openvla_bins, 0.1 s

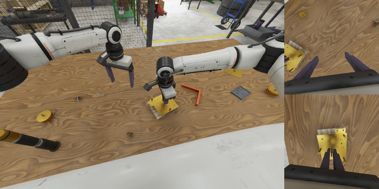R 136 37 571, 20 53 82, -24 -79 57, 12. L -114 -71 561, -1 58 81, -95 -25 18, 110. Base. Head -12 54. Camera 548, 0 -59 -81

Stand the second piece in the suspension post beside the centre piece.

128 125 123 128 128 128 24 130 137 124 127 126 126 140 128 128 128 128 128
